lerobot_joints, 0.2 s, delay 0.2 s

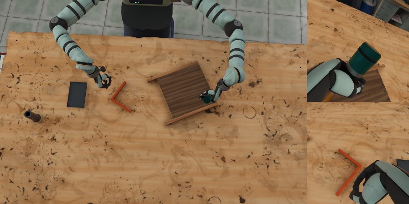R joints 91 67 -52 90 124 -92 106, 624 -159 109, -33 64 -69, 79 -22 -58, 0, tips 15 33 90, 16 42 91, 5 36 58. L joints 86 73 -43 64 -95 88 -143, 696 310 155, -7 -87 -48, -75 -27 60, 0, tips 11 -38 101, 19 -43 104, 4 -30 95. Torso joints 84. Base. Camera 1075 80 1466, -25 -1 -97, -5 100 1
{"right_j1.pos": 91.3, "right_j2.pos": 66.7, "right_j3.pos": -51.9, "right_j4.pos": 90.2, "right_j5.pos": 124.0, "right_j6.pos": -92.3, "right_j7.pos": 106.0, "right_grip.pos": 0, "right_thumb_x.pos": 15.1, "right_thumb_y.pos": 32.7, "right_thumb_z.pos": 90.2, "right_index_x.pos": 16.4, "right_index_y.pos": 41.5, "right_index_z.pos": 91.2, "right_middle_x.pos": 5.0, "right_middle_y.pos": 36.3, "right_middle_z.pos": 58.0, "left_j1.pos": 86.0, "left_j2.pos": 73.3, "left_j3.pos": -43.0, "left_j4.pos": 64.5, "left_j5.pos": -95.1, "left_j6.pos": 87.8, "left_j7.pos": -142.9, "left_grip.pos": 0, "left_thumb_x.pos": 11.3, "left_thumb_y.pos": -38.3, "left_thumb_z.pos": 101.4, "left_index_x.pos": 19.0, "left_index_y.pos": -43.0, "left_index_z.pos": 104.3, "left_middle_x.pos": 3.7, "left_middle_y.pos": -29.6, "left_middle_z.pos": 95.4, "t1.pos": 84.1, "forward.pos": 0.0, "left.pos": 0.0, "turn_left.pos": 0.0}

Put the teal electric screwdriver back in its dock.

{"right_j1.pos": 91.3, "right_j2.pos": 66.7, "right_j3.pos": -51.9, "right_j4.pos": 90.2, "right_j5.pos": 124.0, "right_j6.pos": -92.3, "right_j7.pos": 106.0, "right_grip.pos": 0, "right_thumb_x.pos": 14.8, "right_thumb_y.pos": 33.3, "right_thumb_z.pos": 89.4, "right_index_x.pos": 17.0, "right_index_y.pos": 40.3, "right_index_z.pos": 89.9, "right_middle_x.pos": 5.0, "right_middle_y.pos": 36.4, "right_middle_z.pos": 58.1, "left_j1.pos": 82.5, "left_j2.pos": 74.4, "left_j3.pos": -39.3, "left_j4.pos": 67.4, "left_j5.pos": -92.5, "left_j6.pos": 83.0, "left_j7.pos": -142.2, "left_grip.pos": 1, "left_thumb_x.pos": 8.6, "left_thumb_y.pos": -54.1, "left_thumb_z.pos": 93.9, "left_index_x.pos": 16.5, "left_index_y.pos": -31.8, "left_index_z.pos": 99.2, "left_middle_x.pos": 2.6, "left_middle_y.pos": -23.6, "left_middle_z.pos": 91.4, "t1.pos": 84.3, "forward.pos": 0.0, "left.pos": -0.1, "turn_left.pos": 0.0}
